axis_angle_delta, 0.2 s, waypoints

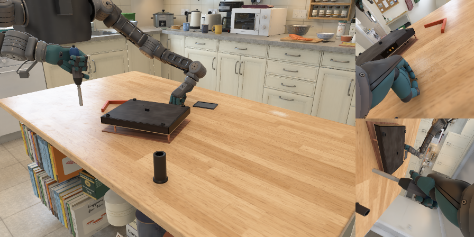R 609 -217 309, 91 25 -33, -27 96 -4, 0, tips 65 96 78, 21 32 75, 5 29 62, -11 30 64. L 474 352 -6, -14 0 -99, 11 99 -2, 1, tips 17 -35 105, 19 -59 107, 7 -44 74, -10 -41 66. Base. Camera 1432 -708 521, -62 69 -38, 75 67 -1

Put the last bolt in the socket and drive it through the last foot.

right position: 0.0 -0.1 0.0; rotation: -0.34 0.94 0.00 0.3; thumb: -0.1 -0.1 0.2; index: 0.0 0.1 -0.5; middle: 0.0 0.3 -0.4; ring: 0.0 0.3 -0.4
left position: -0.1 -0.1 -0.5; rotation: -0.10 0.98 -0.19 0.1; gripper: 0.0; thumb: 0.1 -0.6 -0.2; index: 0.1 0.6 -0.2; middle: 0.0 0.0 -0.2; ring: 0.0 0.0 -0.2
base: 0.0 0.0 0.0
